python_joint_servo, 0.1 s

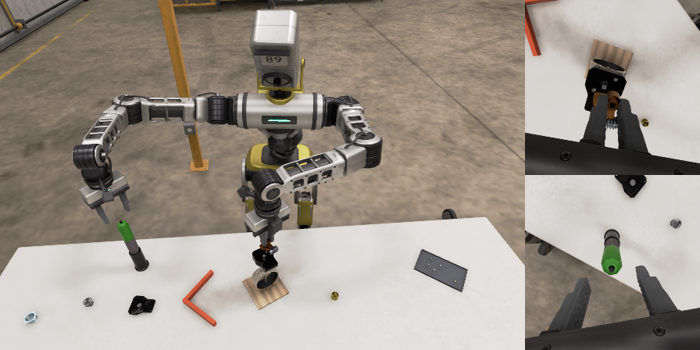R joints 122 70 -117 82 -80 95 -42, 441 -468 273, 1 -1 -100, 79 -61 1, 56. L joints 101 6 -96 69 -78 89 -79, 490 -20 243, -1 -2 -100, -63 78 -1, 13. Torso joints 403. Base. Camera 1024 25 944, -75 -7 -65, -7 100 -3
right.servo_j([2.135, 1.218, -2.044, 1.423, -1.395, 1.656, -0.741])
right.gripper.move(0.056)
left.servo_j([1.755, 0.096, -1.668, 1.201, -1.355, 1.556, -1.370])
left.gripper.move(0.013)
torso.move(0.403)
base.move(0.000, 0.000, 0.000)

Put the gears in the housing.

left.servo_j([1.736, 0.045, -1.679, 1.134, -1.377, 1.553, -1.474])
left.gripper.move(0.000)
